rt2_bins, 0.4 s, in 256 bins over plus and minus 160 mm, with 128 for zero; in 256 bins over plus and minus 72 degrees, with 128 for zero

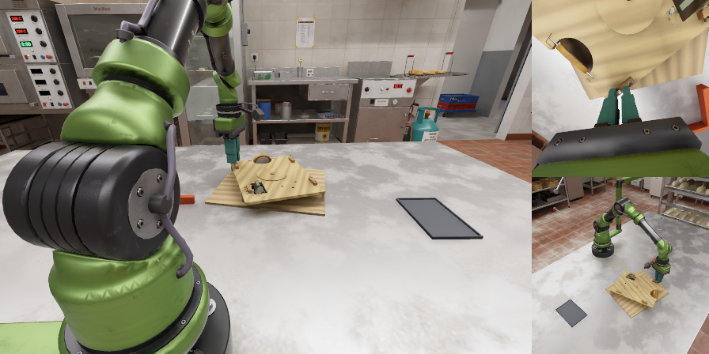R 503 -46 60, 0 0 -100, -95 31 0, 11. Camera -174 -122 314, 90 -2 -43, -3 -100 -1

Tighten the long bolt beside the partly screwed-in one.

0 125 127 128 128 129 187 225
